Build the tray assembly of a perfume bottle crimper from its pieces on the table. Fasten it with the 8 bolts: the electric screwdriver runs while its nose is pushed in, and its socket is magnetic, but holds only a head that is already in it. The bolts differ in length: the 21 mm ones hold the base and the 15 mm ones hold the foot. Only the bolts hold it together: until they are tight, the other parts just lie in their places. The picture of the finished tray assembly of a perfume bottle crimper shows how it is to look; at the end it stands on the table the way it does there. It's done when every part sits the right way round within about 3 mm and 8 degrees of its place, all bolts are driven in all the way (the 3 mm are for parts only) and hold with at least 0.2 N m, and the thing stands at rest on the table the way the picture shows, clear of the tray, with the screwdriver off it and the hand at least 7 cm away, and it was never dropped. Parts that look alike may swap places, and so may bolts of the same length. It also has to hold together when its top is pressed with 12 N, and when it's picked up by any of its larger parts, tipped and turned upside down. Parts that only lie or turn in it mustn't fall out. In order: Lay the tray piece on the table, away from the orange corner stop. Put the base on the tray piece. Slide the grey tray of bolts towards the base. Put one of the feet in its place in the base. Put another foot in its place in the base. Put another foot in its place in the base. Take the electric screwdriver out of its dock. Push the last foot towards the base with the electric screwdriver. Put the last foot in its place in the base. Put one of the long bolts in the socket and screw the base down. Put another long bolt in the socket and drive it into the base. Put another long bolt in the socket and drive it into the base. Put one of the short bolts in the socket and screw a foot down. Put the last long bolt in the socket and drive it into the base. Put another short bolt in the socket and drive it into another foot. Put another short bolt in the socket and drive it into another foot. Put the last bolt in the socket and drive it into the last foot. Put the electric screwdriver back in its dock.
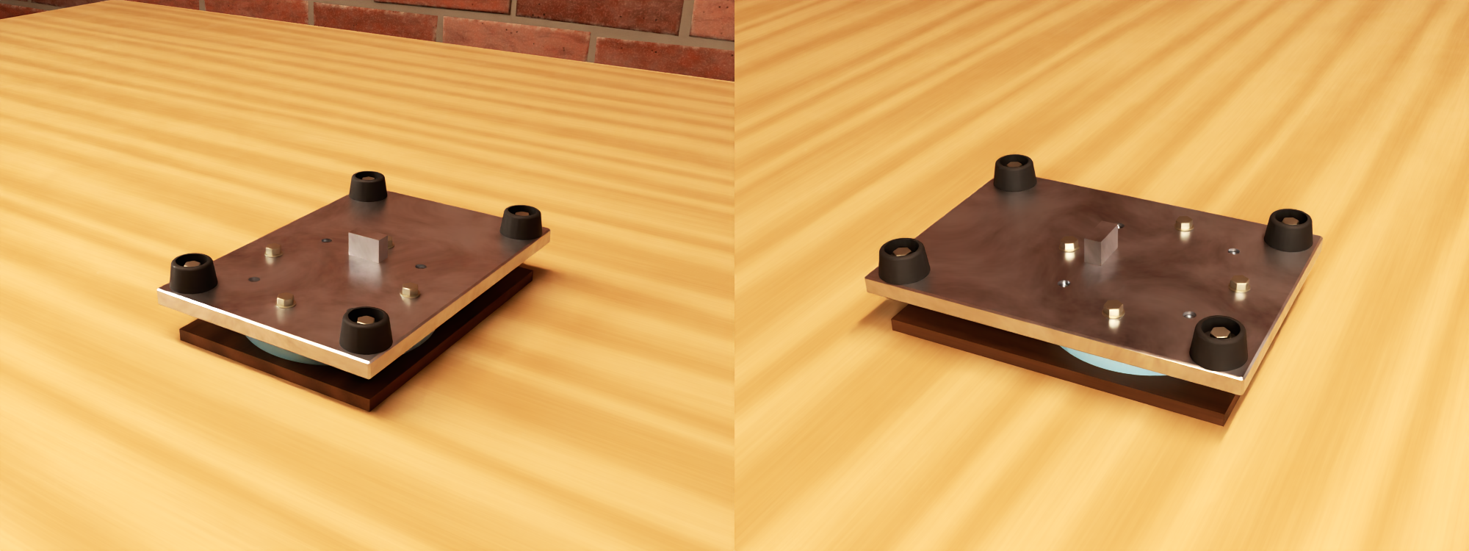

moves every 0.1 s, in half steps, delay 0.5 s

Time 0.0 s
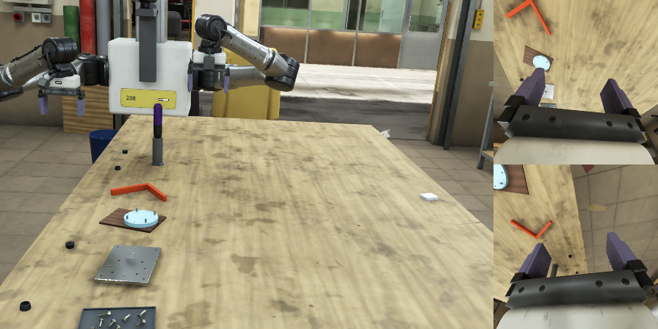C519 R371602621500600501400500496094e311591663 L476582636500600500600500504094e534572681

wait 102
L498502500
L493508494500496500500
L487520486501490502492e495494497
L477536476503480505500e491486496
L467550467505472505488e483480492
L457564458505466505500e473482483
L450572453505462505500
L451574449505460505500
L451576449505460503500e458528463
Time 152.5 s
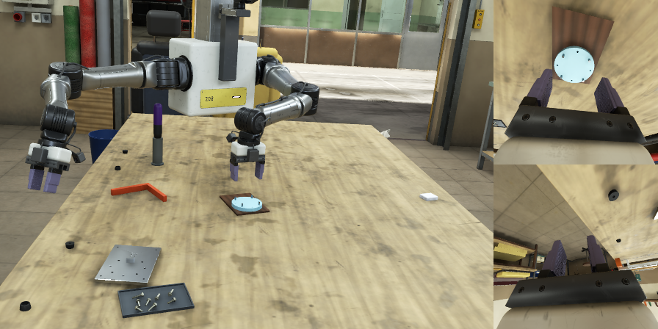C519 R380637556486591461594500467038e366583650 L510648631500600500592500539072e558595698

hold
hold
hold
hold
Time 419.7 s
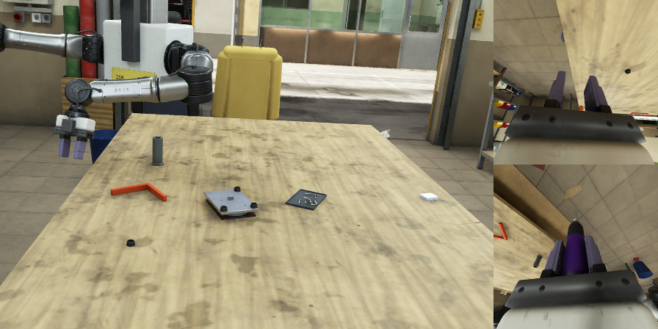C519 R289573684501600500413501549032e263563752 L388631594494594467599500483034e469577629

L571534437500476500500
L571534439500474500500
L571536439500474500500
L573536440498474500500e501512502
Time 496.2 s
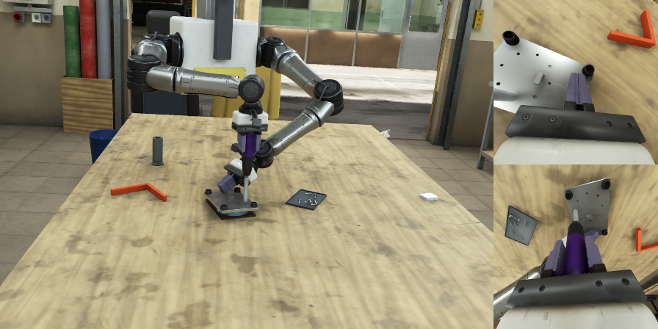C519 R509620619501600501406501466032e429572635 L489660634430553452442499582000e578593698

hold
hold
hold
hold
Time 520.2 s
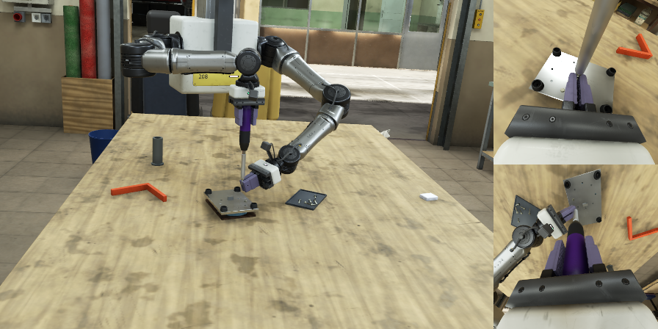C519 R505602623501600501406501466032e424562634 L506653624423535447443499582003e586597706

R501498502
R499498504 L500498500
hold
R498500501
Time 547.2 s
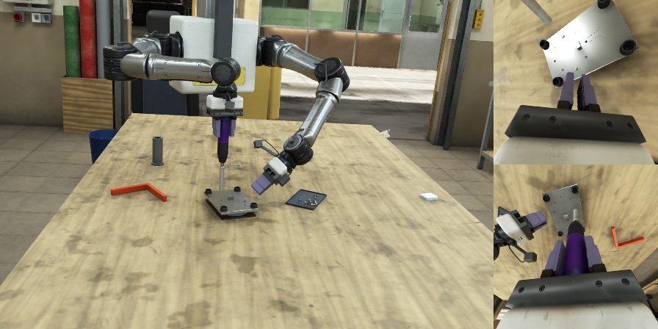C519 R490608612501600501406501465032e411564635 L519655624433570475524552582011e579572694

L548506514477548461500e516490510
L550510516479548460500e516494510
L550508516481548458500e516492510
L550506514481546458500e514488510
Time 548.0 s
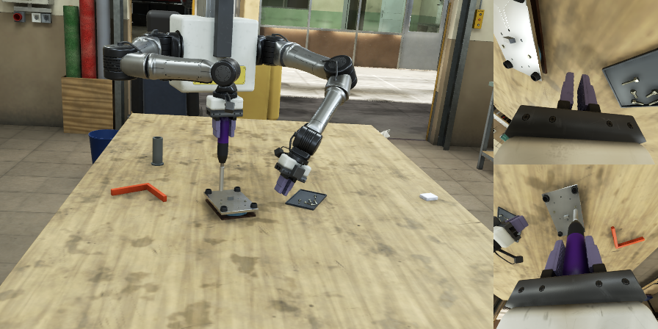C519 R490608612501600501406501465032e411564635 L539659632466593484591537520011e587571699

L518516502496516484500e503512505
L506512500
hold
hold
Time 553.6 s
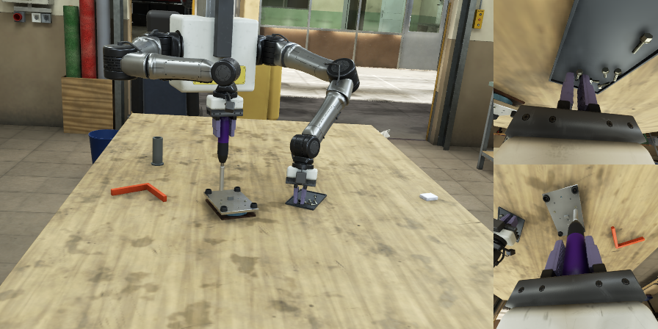C519 R490608612501600501406501465032e411564635 L553669636497598478598499482011e589574701

hold
hold
hold
hold
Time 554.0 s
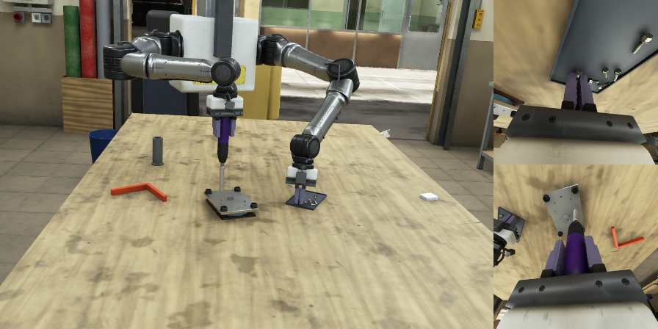C519 R490608612501600501406501465032e411564635 L553669636497598478598499482003e589574701

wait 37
L500500500
L500490500
L500470500502500500500
L498446500504498501500
L494436499508486500500
L481450501523466499500
L470468503537448501500
L464480503542440504500
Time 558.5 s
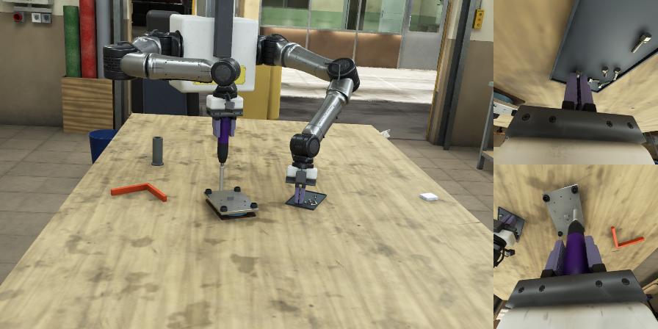C519 R490608612501600501406501465032e411564635 L553667636497598478598499482003e590572702

L464484503542440506500
L464486505540440512500
R503496503 L462486505539440516500e469520482
R505490505 L462486503536440521500
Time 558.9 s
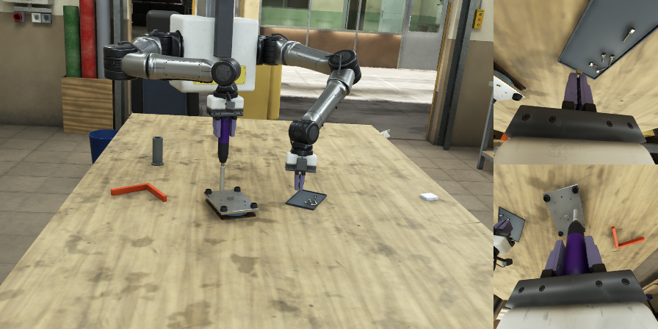C519 R490608612501600501406501465032e411564635 L550656637500600493600501505003e587567699

R513480514 L461484499533440525500
R525466525 L459490498530440528500
R536458536 L457496498527440531500
R545448544 L457502498522440534500
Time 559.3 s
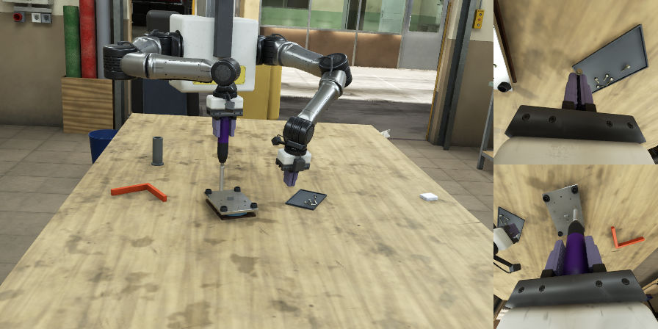C519 R490608612501600501406501465032e412564635 L542653638488597521588500548003e579570694

R552450550 L458506494519440538500e519542523
R552460548 L461510492515440539500
R552476540 L459510490511440540500
R552492529 L461508490504438542500
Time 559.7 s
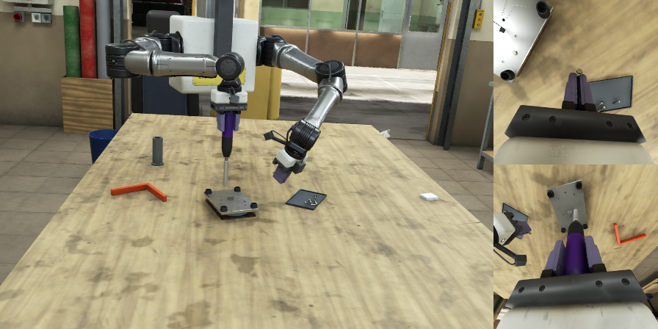C519 R495602617501600501406501465032e415562634 L532650638458586530559500581003e578577694

R548502522 L464506489500438543500
R535504515 L466506487496440540500
R521502507 L468506488495448536500
L476504490493460527500
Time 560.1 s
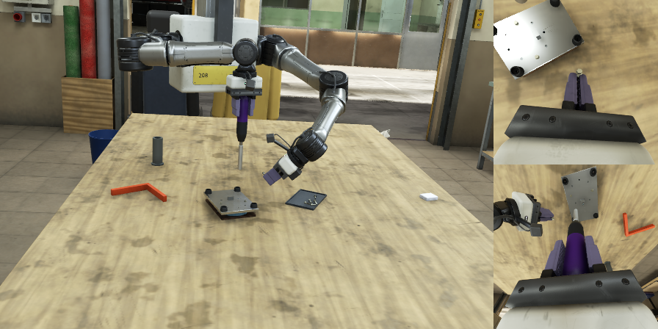C519 R506594627501600501406501465032e425557634 L523652636426566514519499598003e583587700

L487502493494474517500
L497500497
hold
L500498498500500500500
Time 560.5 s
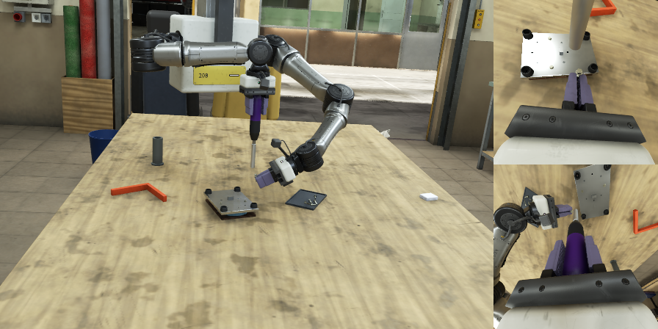C519 R514595630501600501406501465032e432557635 L516653634412542479477499597003e589601711

R500498500
hold
hold
hold
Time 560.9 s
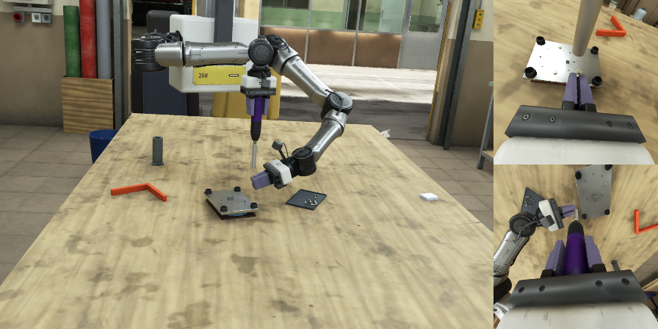C519 R514595630501600501406501465032e432557635 L514653633412535468466499594003e590606715

hold
hold
hold
L500500500
hold
hold
hold
L500500500
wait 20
R500500500
R500506502
R499514504
R498522508
R498524508
R499520506
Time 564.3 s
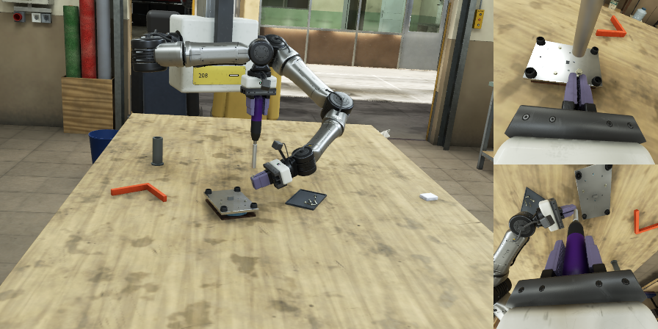C519 R514595630501600501406501465032e432558635 L514653633412535468466499594003e590606715

R499514504
R500508500
R500504498
hold
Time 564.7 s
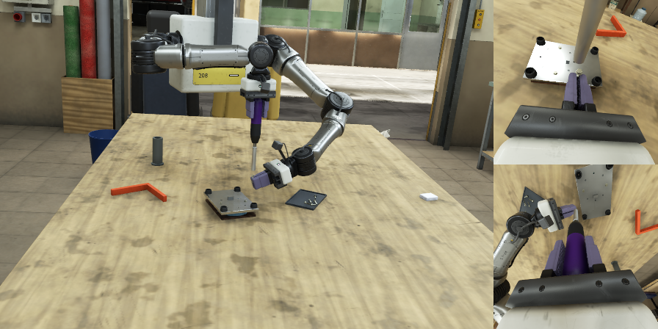C519 R513599631501600501406501465032e432560635 L514653633412535468466499594003e590606715

R500500498
R502500499
R502500500
R501500502
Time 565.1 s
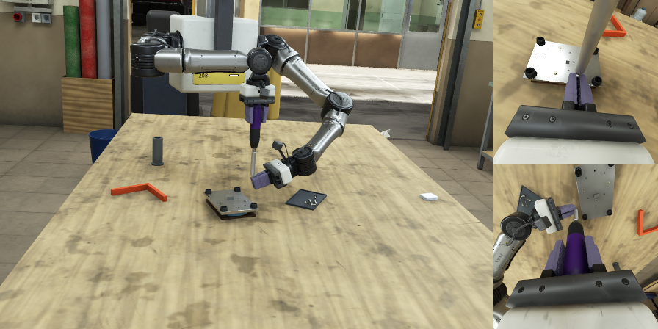C519 R513602632501600501406501465032e432561635 L514653633412535468466499594003e590606715

hold
R500500502
R498500501
R496500501
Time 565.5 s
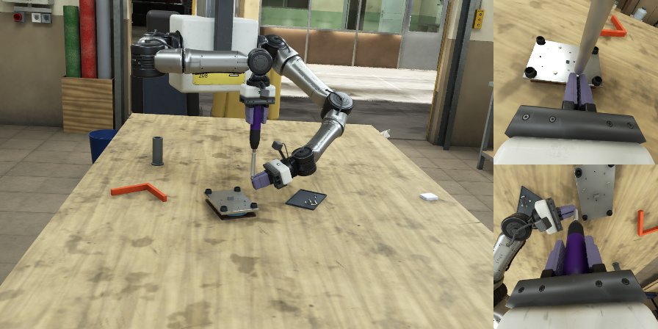C519 R513602632501600501406501465032e432561635 L514653633412535468466499594003e590606715

R496502499
R499502498
R501500496
R503500497
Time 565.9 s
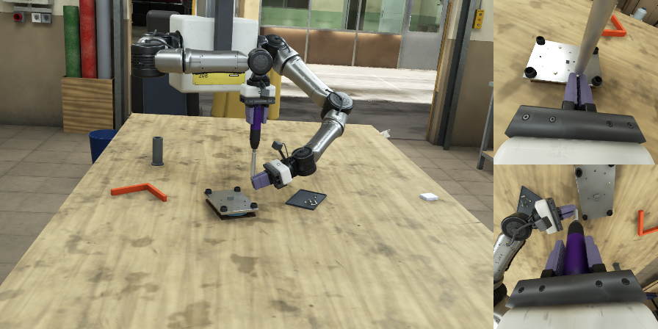C519 R513602632501600501406501465032e432561635 L514653633412535468466499594003e590606715

R503500497500506502500
R502500500498520501500
R500500502498532500500
R498500501498536500500
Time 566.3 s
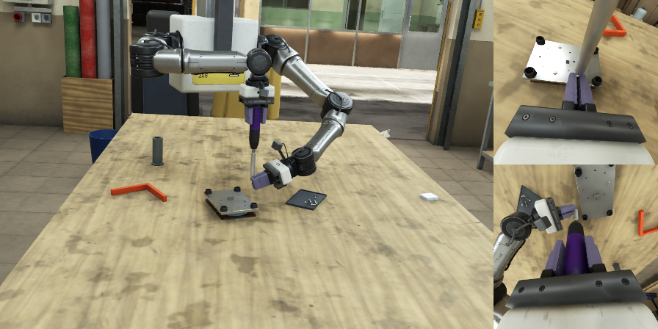C519 R513602632502600501406502465032e431561635 L514653633412535468466499594003e590606715

R498502500500538500500
R500502498500538500500
R500502498500538500500
R500500500500538500500
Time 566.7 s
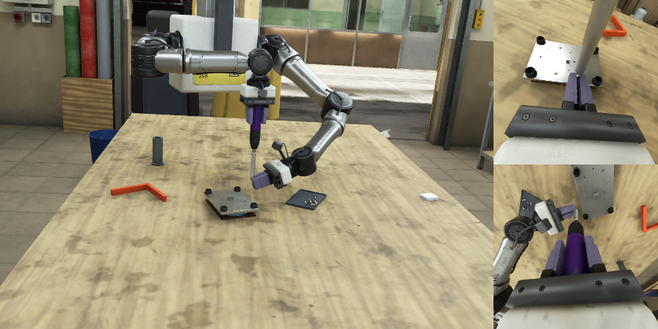C519 R513602632501600501403501478032e432561635 L514653633412535468466499594003e590606715

R500500500500538500500
R500502500500538500500
R500502500500538500500
R500502500500538500500
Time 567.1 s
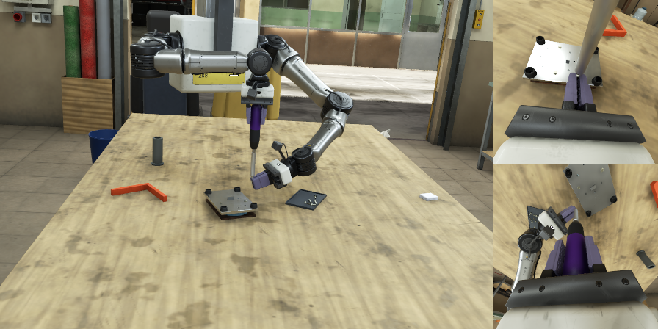C519 R513602632501600501400501505032e431562635 L514653633412535468466499594003e590606715

R500500500500536500500
R500500500500536500500
R500498500500538500500
R500498498500538500500
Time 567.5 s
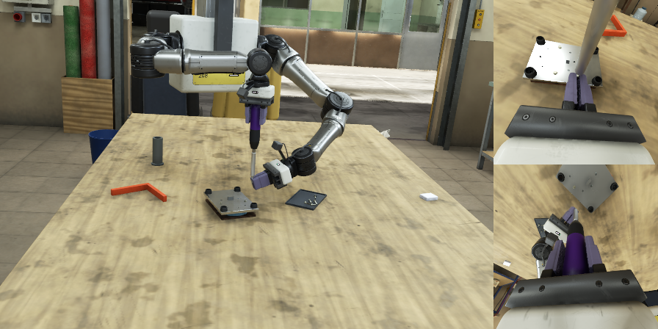C519 R513602632502600501406501533032e431562635 L514653633412535468466499594003e590606715

R500498498500538500500
R500500500500538500500
R500500500500536500500
R500500500500536500500e502492500
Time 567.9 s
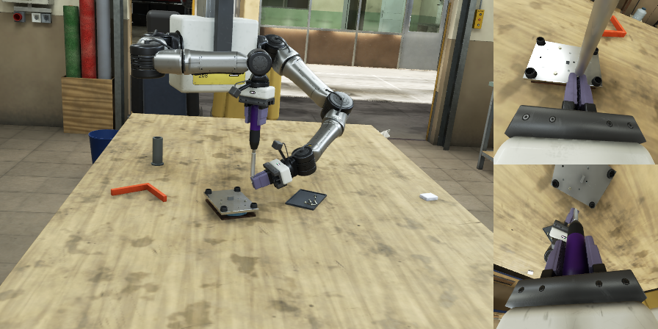C519 R513603633502600500418501558032e431562635 L514653633412535468466499594000e590606715

R500500500500538500500 L500498500e501494496
R502498500498538500500
R502498499498538500500
R500502498500538500500
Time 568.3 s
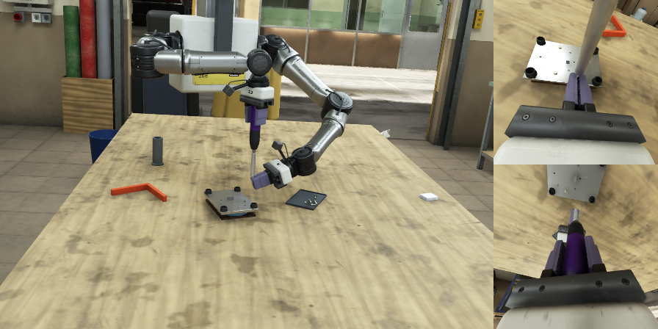C519 R513603633502600500437501578032e431562635 L514653633412535468466499594003e590606715

R500500500500532500500
hold
hold
hold
